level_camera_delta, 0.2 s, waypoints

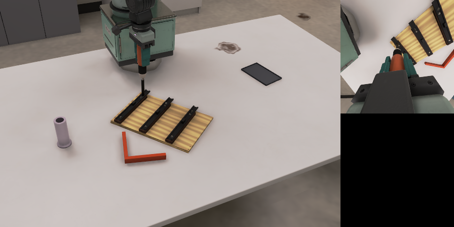R -83 706 1184, 1 100 2, 53 1 -85, 35. Camera 884, 1 63 78, 100 -2 0

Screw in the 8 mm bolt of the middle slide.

R493499488508501496465
